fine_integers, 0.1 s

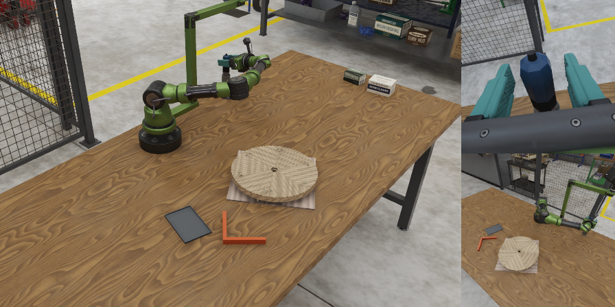R -65 468 184, -97 2 -26, 3 100 0, 60. Camera 1272 -1065 1079, -53 63 -57, 76 65 2
-6508,46763,18387,-257,-18285,-139,5977

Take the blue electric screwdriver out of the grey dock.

-6491,46750,18406,-250,-18281,-150,1977
